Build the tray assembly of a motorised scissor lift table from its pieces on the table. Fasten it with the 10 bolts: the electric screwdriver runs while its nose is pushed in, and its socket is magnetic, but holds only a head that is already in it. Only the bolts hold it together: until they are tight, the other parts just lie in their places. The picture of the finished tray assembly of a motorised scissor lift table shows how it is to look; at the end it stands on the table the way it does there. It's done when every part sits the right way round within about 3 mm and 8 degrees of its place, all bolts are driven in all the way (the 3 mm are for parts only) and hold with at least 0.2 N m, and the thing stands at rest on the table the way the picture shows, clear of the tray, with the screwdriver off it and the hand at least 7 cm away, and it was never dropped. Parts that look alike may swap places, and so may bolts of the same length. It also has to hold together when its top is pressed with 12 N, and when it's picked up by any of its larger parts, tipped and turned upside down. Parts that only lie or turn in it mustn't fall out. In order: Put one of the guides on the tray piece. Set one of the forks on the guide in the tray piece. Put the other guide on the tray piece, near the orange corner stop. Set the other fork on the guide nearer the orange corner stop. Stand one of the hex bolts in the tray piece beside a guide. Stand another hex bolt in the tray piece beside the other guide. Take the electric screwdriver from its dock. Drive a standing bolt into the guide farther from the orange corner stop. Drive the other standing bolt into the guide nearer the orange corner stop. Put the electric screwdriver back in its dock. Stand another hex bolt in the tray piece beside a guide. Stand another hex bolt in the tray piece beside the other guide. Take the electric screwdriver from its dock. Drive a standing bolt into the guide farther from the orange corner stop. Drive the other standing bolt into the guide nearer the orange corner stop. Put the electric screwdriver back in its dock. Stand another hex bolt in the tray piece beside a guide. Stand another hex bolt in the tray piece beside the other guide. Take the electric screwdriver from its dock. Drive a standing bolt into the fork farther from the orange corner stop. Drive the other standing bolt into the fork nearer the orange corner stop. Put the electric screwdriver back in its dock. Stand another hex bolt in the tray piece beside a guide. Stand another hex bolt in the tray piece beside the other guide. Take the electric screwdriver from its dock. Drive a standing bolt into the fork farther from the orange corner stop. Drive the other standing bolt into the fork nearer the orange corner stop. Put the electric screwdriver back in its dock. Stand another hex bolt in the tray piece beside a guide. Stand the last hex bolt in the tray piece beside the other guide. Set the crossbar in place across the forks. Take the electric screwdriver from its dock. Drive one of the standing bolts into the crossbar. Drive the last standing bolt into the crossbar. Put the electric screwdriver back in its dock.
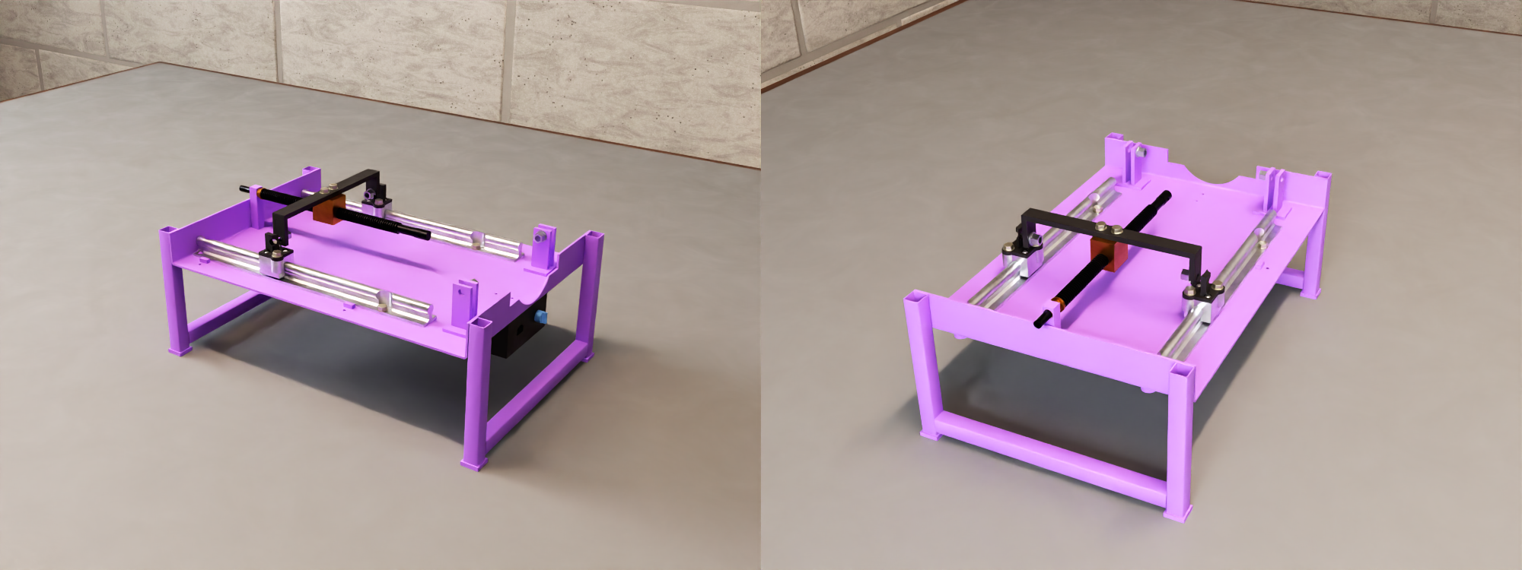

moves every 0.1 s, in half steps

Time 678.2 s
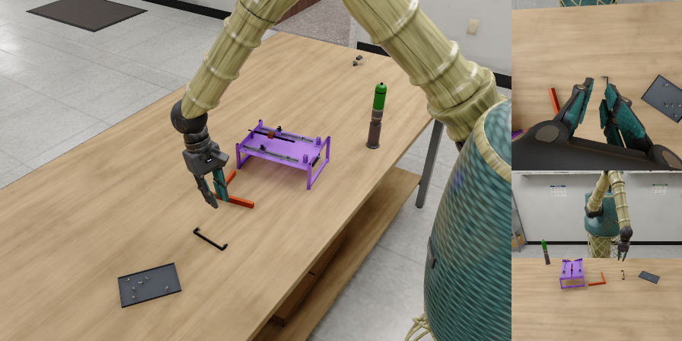C538 R469700478521597489420510440021e529548464

R441530424493484498497
R439530428493484501500e461542482
R438530435493484501500
R432532432493482501500
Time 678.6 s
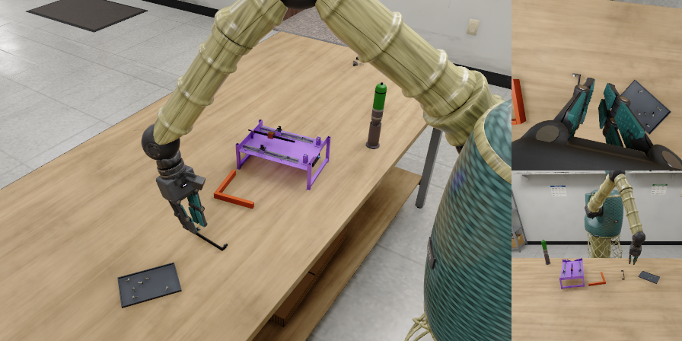C538 R455707462523596487429508430019e519558459

R431534436493484501495e456554484
R430534439493484501500
R433534442493484501500
R439536445493486501500
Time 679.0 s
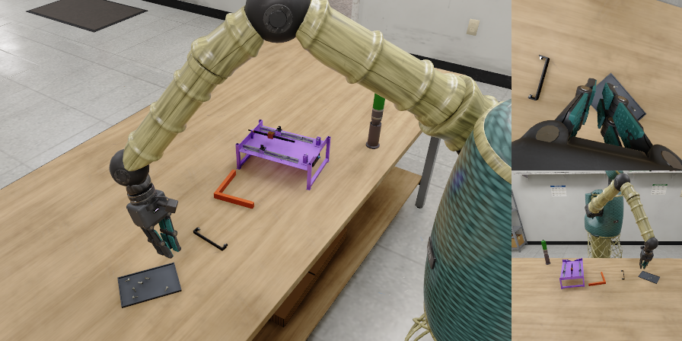C538 R441714450525596485437504422014e509571455

R446538449494488503497e465560484
R454540461496490501500
R462538467496492501500
R471534475496494501500
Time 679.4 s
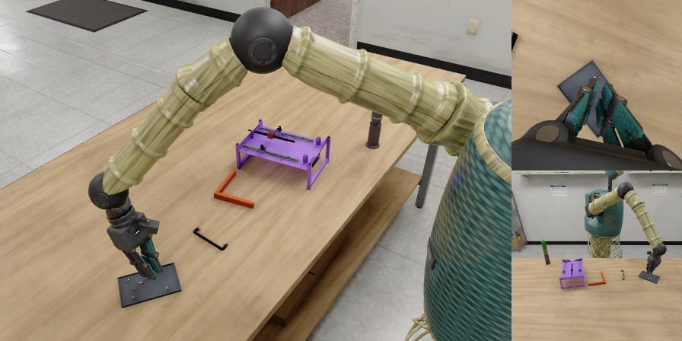C538 R430722440526595484444501417011e502585452

R481528483499496501500
R492522491499498501500
R496518496
R497514500
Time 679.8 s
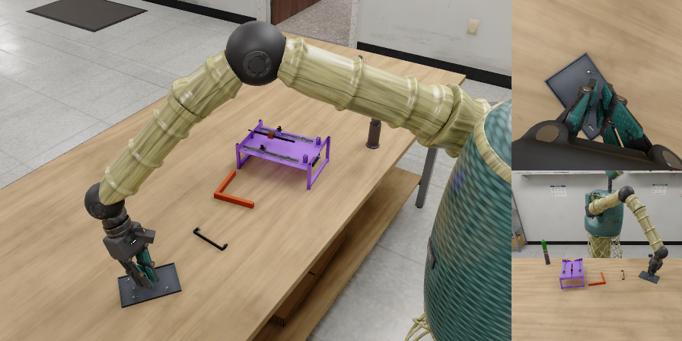C538 R427728438527595483446500416011e499591452

R500510500
hold
hold
hold
hold
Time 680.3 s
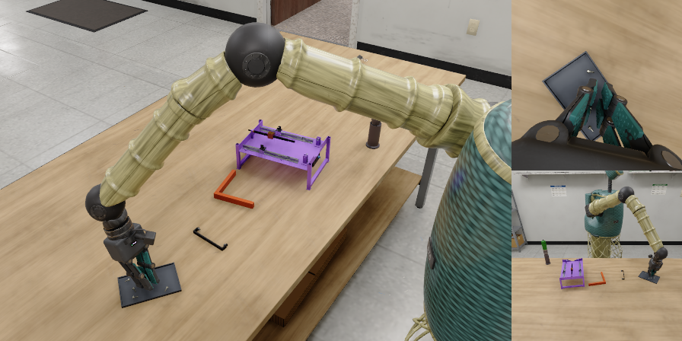C538 R427729438526595483446500416011e499592452

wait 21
R500500500
R500504503
R501506504
R501508501
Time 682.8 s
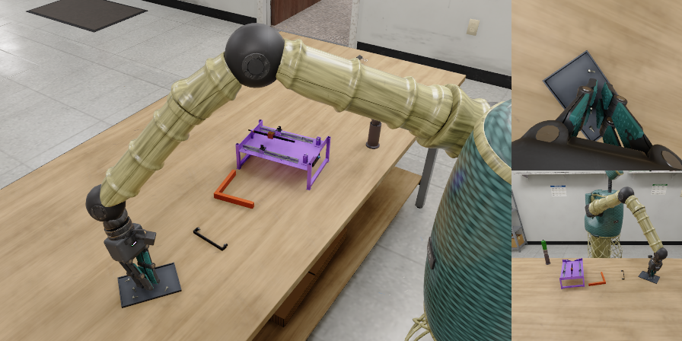C538 R427730438526595483446500416011e499592453

R503508500
R501508499
R500508500e499504490
R500508500
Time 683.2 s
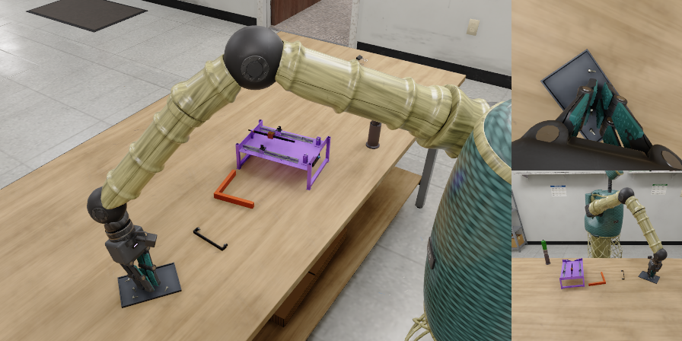C538 R428732438526595483446500416011e498593452

R501506499
R500500500
hold
R501500499
hold
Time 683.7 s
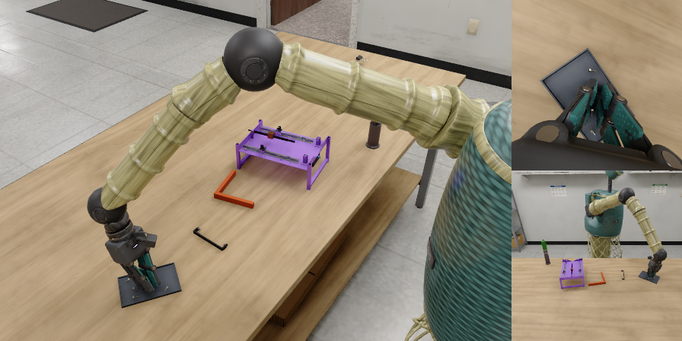C538 R428732439526595483446500416011e498593452

hold
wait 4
R497498500
R496498501
R496500504
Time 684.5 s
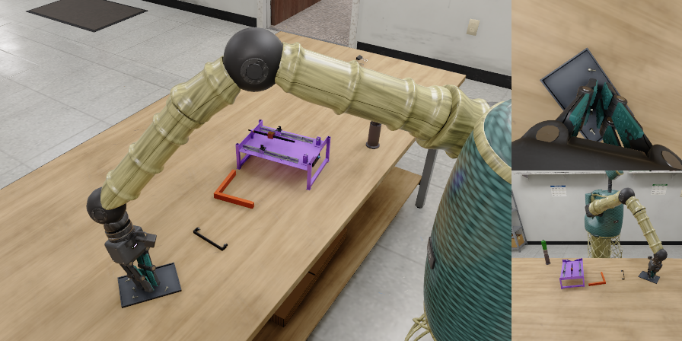C538 R427732439526595483446500416011e498594452

R496500504
hold
hold
hold
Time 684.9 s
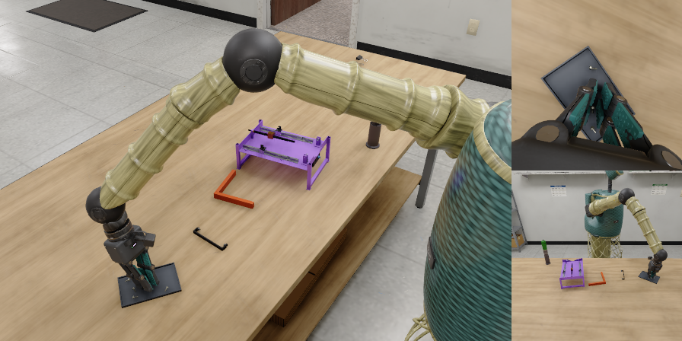C538 R427732439526595483446500416011e498594452

hold
hold
R501500499500498500489
hold
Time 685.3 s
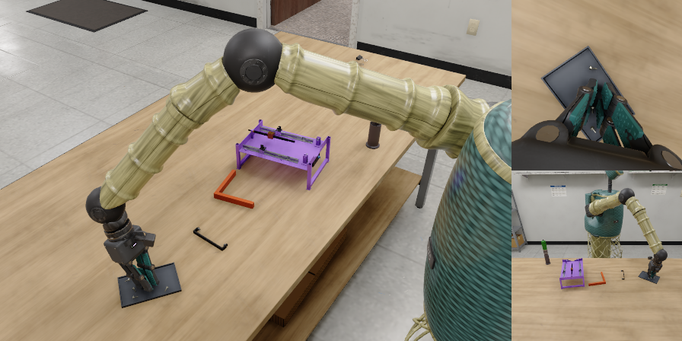C538 R427732439526595483446500416010e498594452

hold
hold
hold
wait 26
R500496500
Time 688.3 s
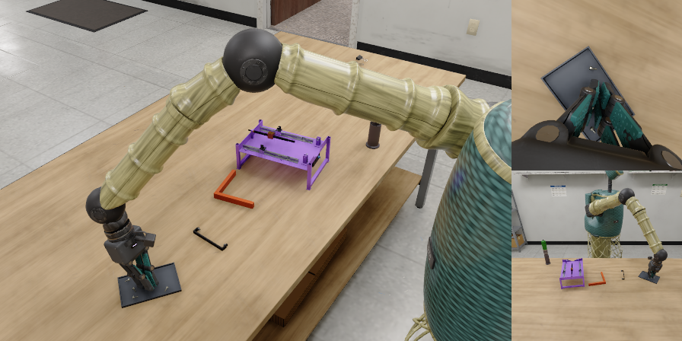C538 R427732439526595483447500415005e498594452

R500492500
R500486500
R501480501
R507474507
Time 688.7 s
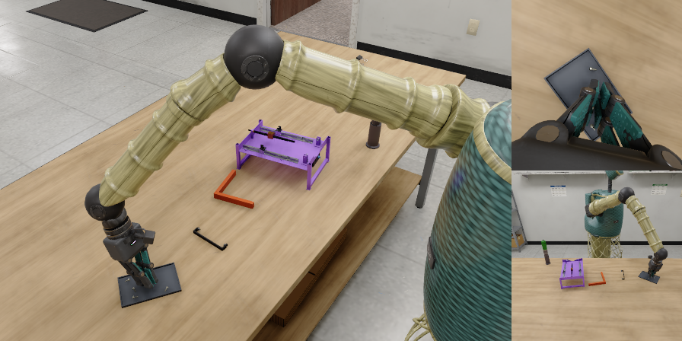C538 R427729439526595483447500415005e499592452

R514466514500500497500
R524458522497500494500
R532454528496500493500
R540450536495500491500e522456529
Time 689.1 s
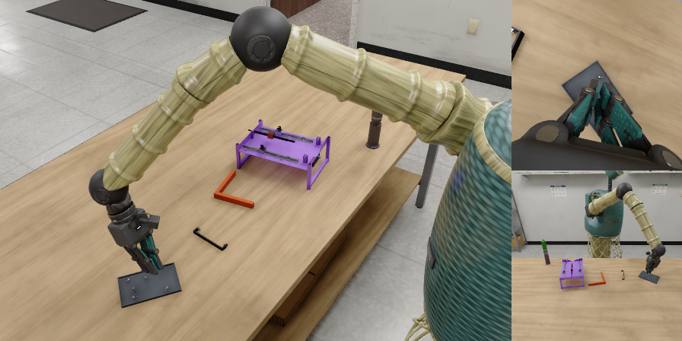C538 R432721444529594482447500415005e503584457

R549448545493500487500
R556448549492500486500
R560454554492500486500
R563458556492498486500e531470578
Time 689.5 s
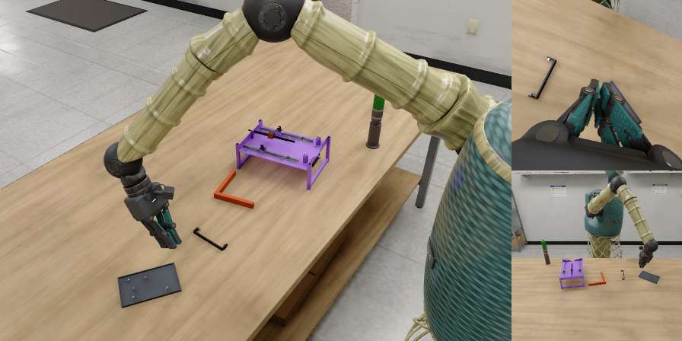C538 R442711453536591477446500416005e509574467

R565460559492498486500
R567464566490500484500e535480591
R568470565492500483500e536490598
R571474565492498483500
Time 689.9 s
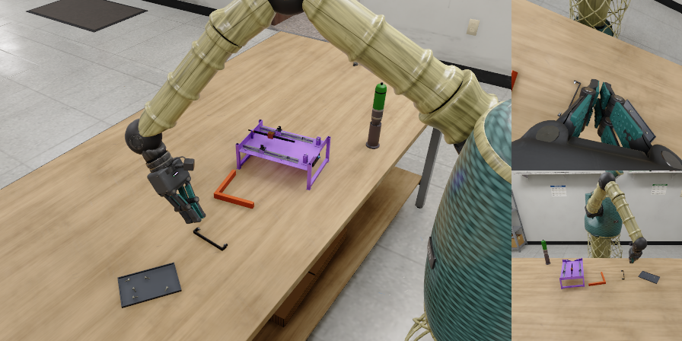C538 R459702468546584471447500415005e517569487

R572474566490498484500e545494596
R569476566492500486500
R566480572493500487500e544498577
R562482573495498489500e551506590
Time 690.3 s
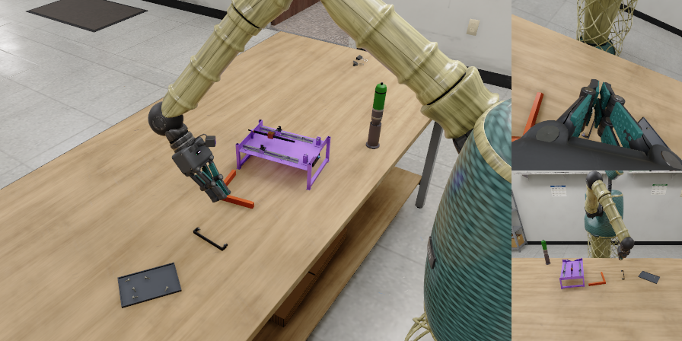C538 R474697483554577466447500415005e528567505

R558480572495498489500
R559478576
R556478579497500494500e559500570
R556478582e569508583
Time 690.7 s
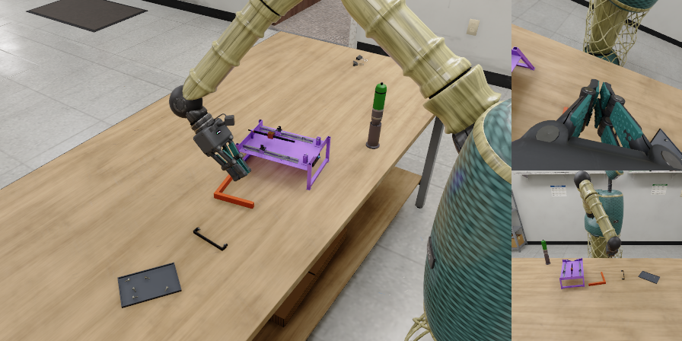C538 R486693497558573464447500415005e541567522

R558480583
R556484579500498497500
R557490568e561506555
R560496562e574516568
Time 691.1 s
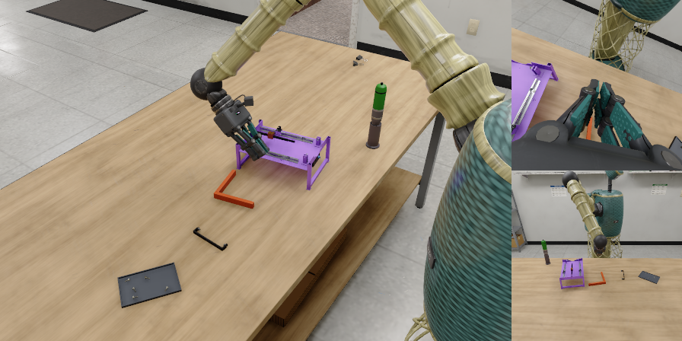C538 R500689516559572463447500415005e556567536

R570502561
R575510555
R578512547
R577514543
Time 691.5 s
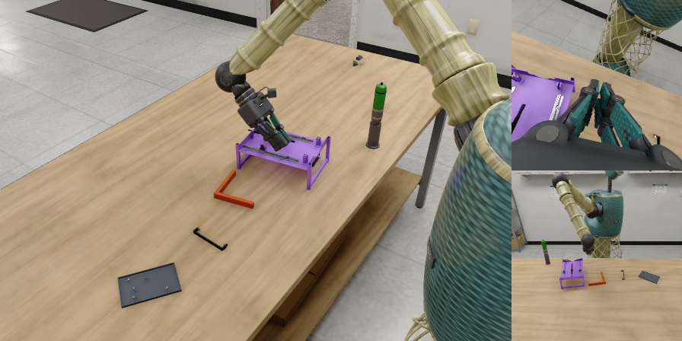C538 R517691529559572463447499415005e571569546

R573518544
R566522542
R556524535
R543524525
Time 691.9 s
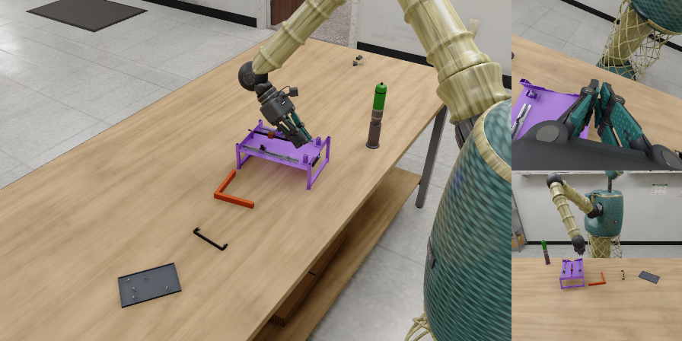C538 R531696537559571463447499415005e582570552

R532522516
R520522509
R510522504
R504518501
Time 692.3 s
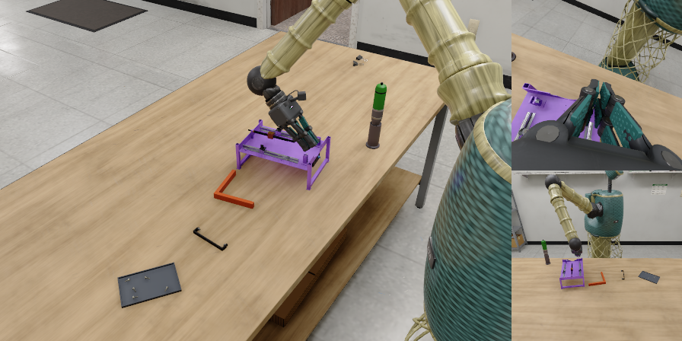C538 R536700540560571463448500415005e584572554

R500510500
R499504499
hold
hold
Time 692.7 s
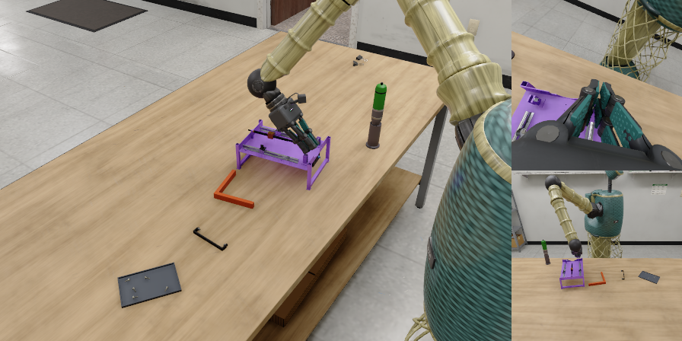C538 R536703540560571463448500415005e583573555

hold
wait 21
R500500500500502500500
R500500497500510500500
R499502496500518500500
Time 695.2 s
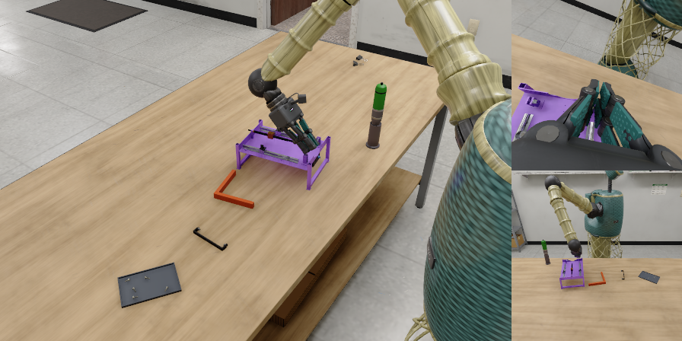C538 R536703540558571460443500418005e584573555

R499502496500522500500
R499500496500524500500
R500502497500516500500
R500506497
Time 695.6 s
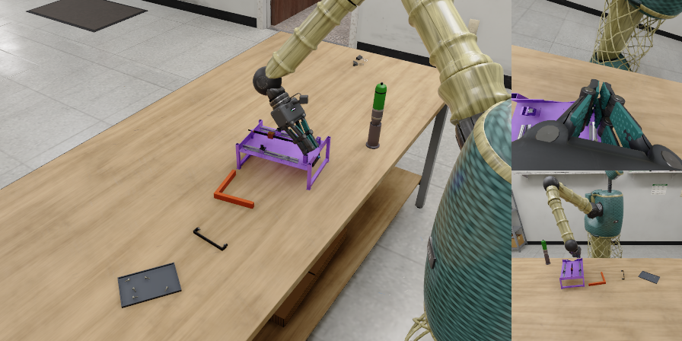C538 R536704540552571453433500426005e588574557

R499508499
R499506499
hold
R501500499501500501500
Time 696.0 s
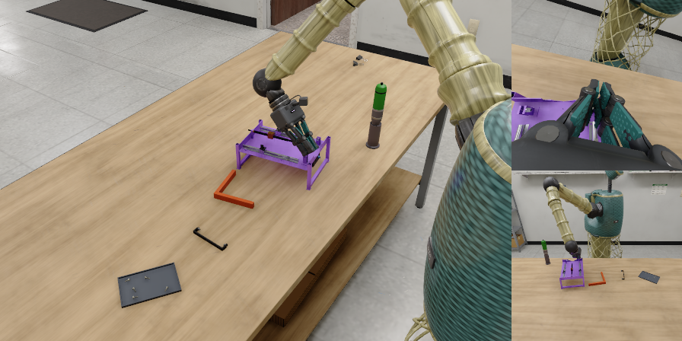C538 R536705540552571453433500426005e587575557

hold
hold
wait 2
R499498499500500500514
R500498497500500500511
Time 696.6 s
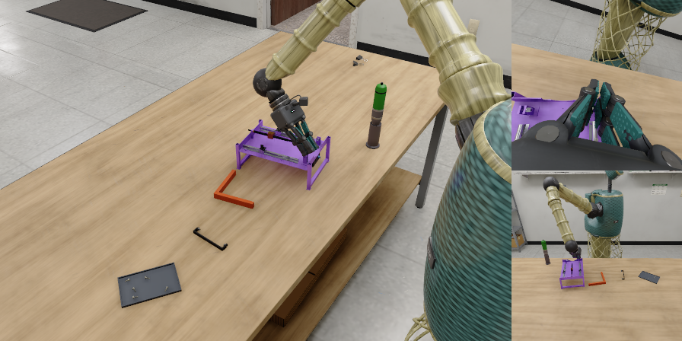C538 R536705540551572453433500426015e587575557

R501500499
hold
hold
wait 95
R499494499
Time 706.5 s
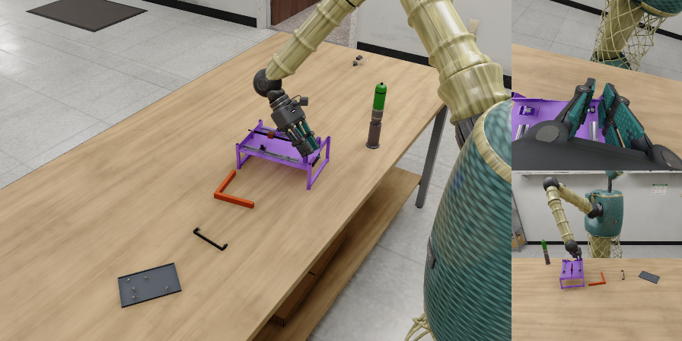C538 R536705540552572453433500426017e587575557

R501488499
R501482499
R500476497
R496470496
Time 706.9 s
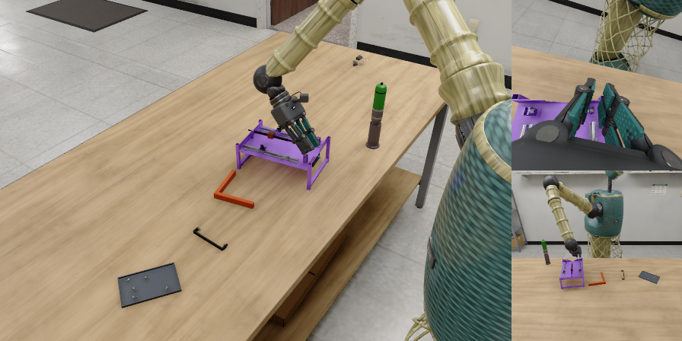C538 R536701540551572453433500426017e589573556

R494466494503504500500
R490464493510510499500
R483464488514514497500
R473470484518522496500
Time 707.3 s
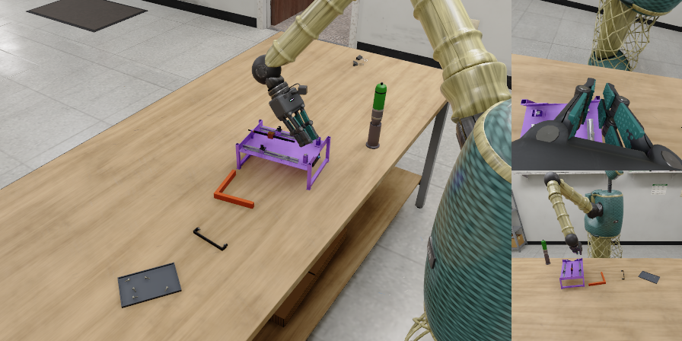C538 R534694538549574455428505431017e590566552

R464478482524530496500
R455488479528536498500e466450447
R448494472533542499500
R443500469535550499500
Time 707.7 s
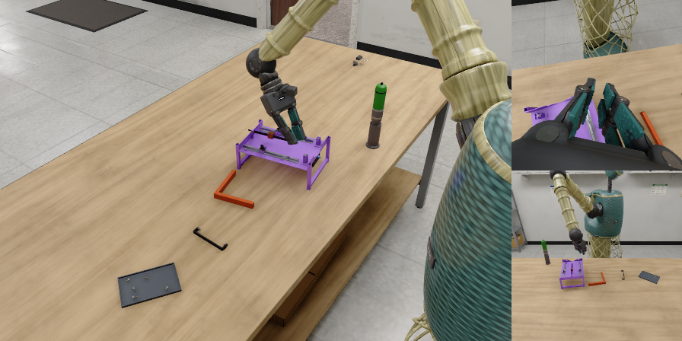C538 R524691534539583459413520456017e582556541

R438506470535556499503
R437508469534558501500
R436510465531560503495
R440508461528562506500
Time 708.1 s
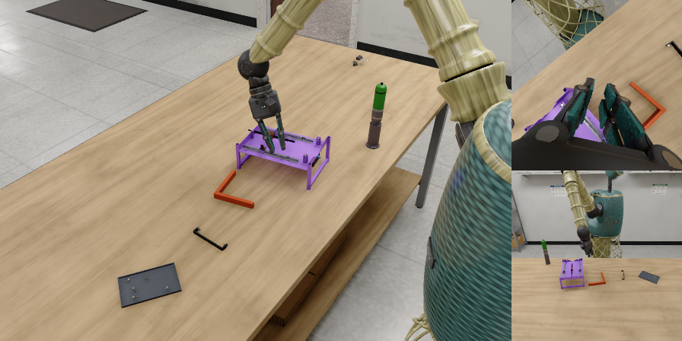C538 R510693527524592468403526503018e570547525

R444506459525562506500
R447508457524564508500
R447510454521564510500e455472413
R450510451517564512500
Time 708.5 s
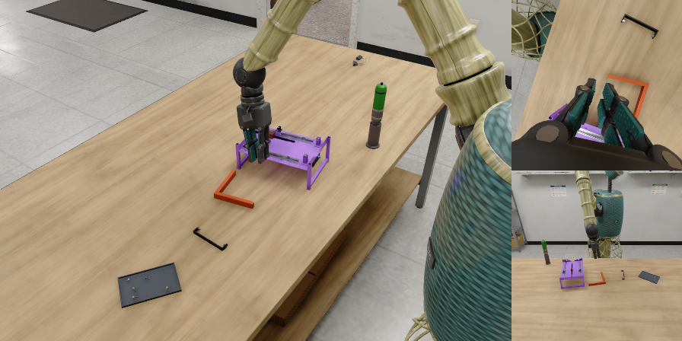C538 R497695518506598479416516552015e559540507

R453510451512564513500
R457512450511566514503
R460514447510566516500
R459512440505562517495
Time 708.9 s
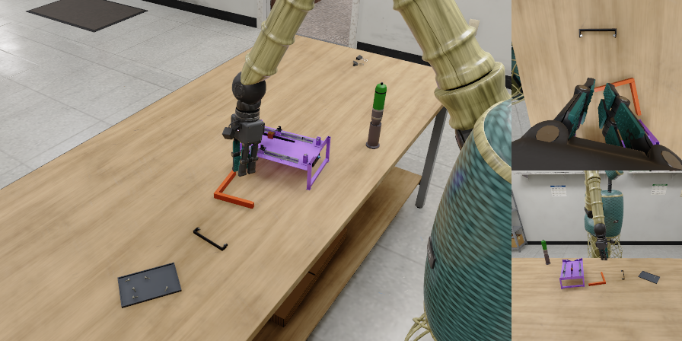C538 R488697508490599488445505583018e551537490

R459510437502558517495
R456512440500550517500
R449514438498542516500
R443518438497532511500
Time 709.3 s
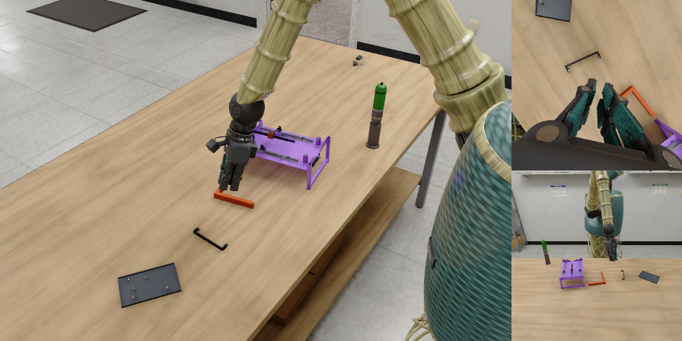C538 R478700495475597497484499599013e545538479

R436522437497524508500
R428526436498516507500
R426526438499508504503
R425526436
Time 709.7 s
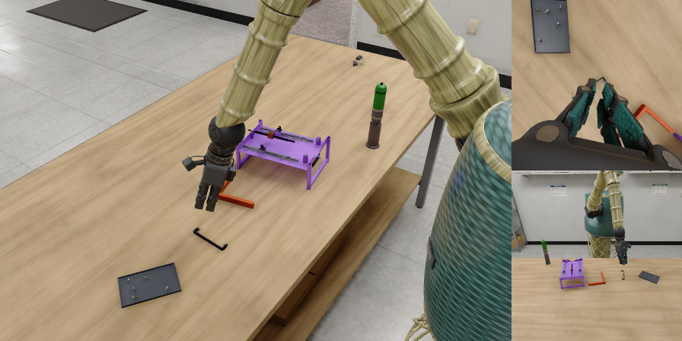C538 R461706480469595501501499600014e533545466

R423526435500500503500e449540427
R424526432500500503495
R425526431
R428524434
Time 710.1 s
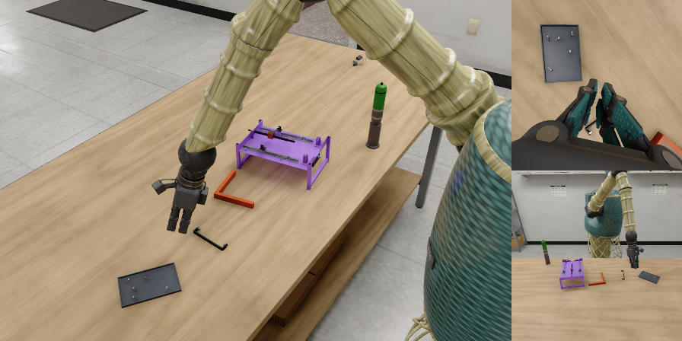C538 R444712465469595501501499600011e522554449

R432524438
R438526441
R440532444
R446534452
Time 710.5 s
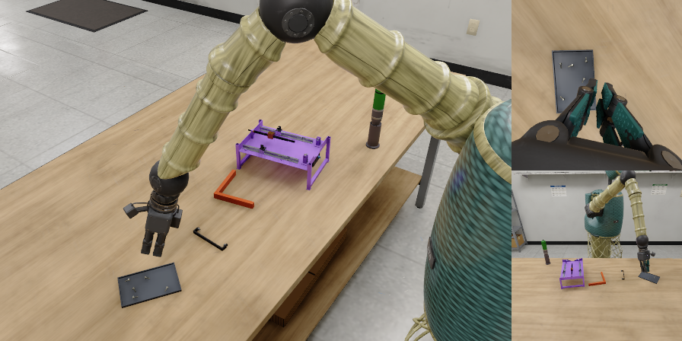C538 R429718452469595501501499600011e515565434

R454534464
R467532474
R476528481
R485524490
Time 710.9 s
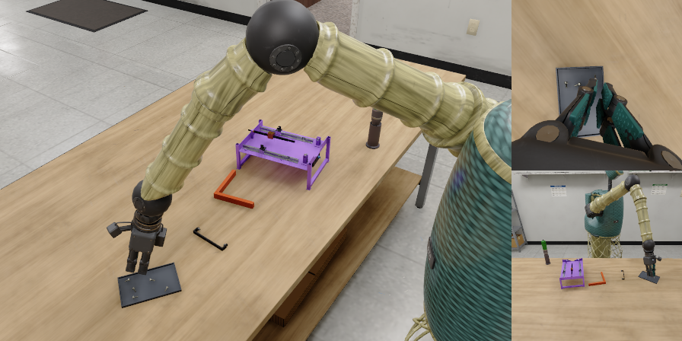C538 R421725446469595501501500600011e509575428

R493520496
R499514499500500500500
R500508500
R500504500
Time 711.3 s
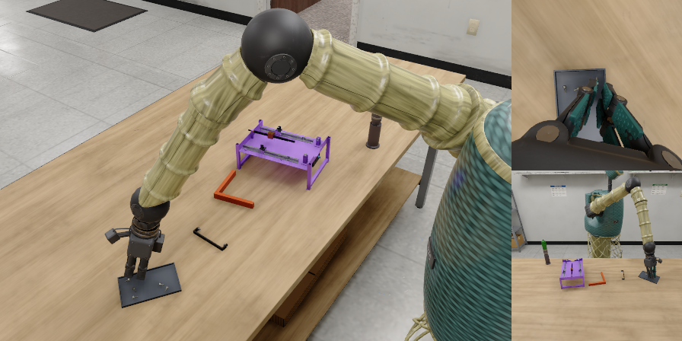C538 R420729445469595501501500600011e508577428

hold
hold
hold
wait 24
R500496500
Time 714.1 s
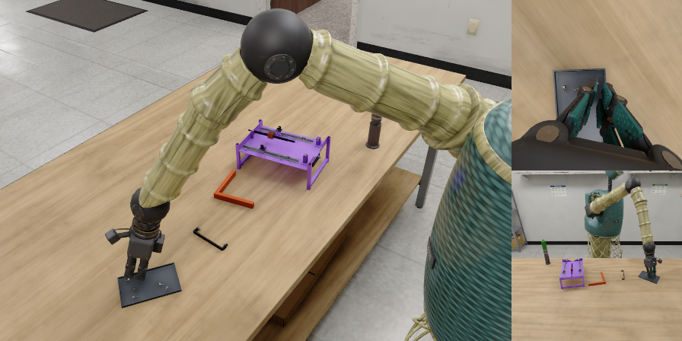C538 R420729445469595501501500600011e508578428

R501492499
R501486499
R500478500
R499472501500498500500
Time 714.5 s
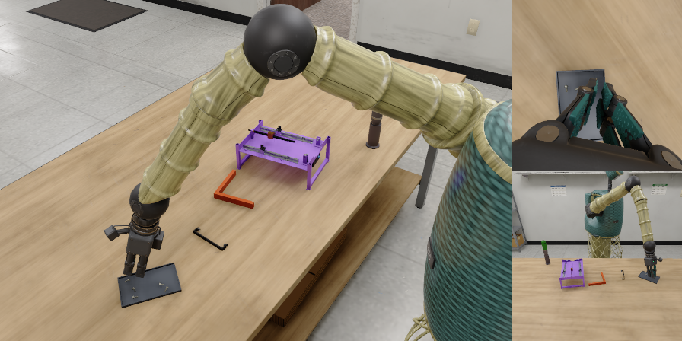C538 R420726445469595501501500600011e509576427

R499470501501494499504
R501470499506488497500e511482500
R503470497507480496512
R501474499507472496500
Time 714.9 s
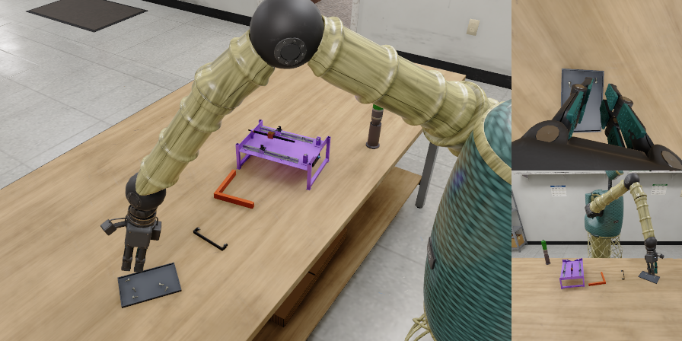C538 R420719445470596501488496599022e512571428

R501482499510464493509
R503488497511456492500
R503494494514450492510
R504498496514446492500
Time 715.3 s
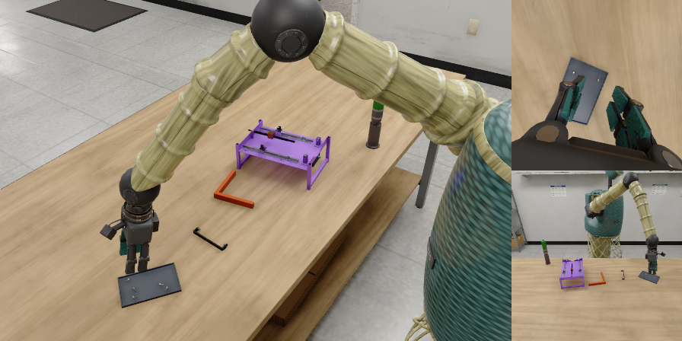C538 R421716444476597501454488588045e512570430

R506500494513442490510
R506500497512440489500e495502524
R504502499512440489511
R503502497510440490500
